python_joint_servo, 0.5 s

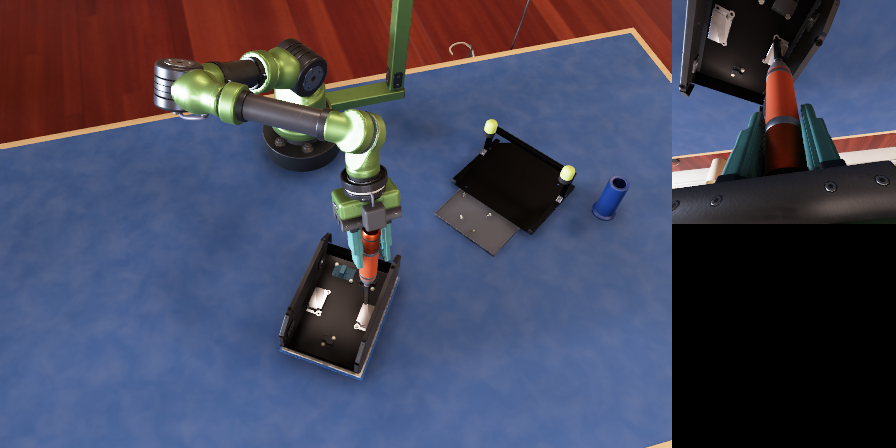R joints 60 62 105 110 -105 97 23, 435 19 196, 35 1 -94, -5 100 -1, 35. Camera 962 -178 1086, -55 15 -82, 26 97 0
arm.servo_j([1.046, 1.085, 1.833, 1.915, -1.826, 1.690, 0.404])
arm.gripper.move(0.035)

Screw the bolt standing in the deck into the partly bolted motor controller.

arm.servo_j([1.045, 1.092, 1.823, 1.923, -1.832, 1.680, 0.416])
arm.gripper.move(0.000)
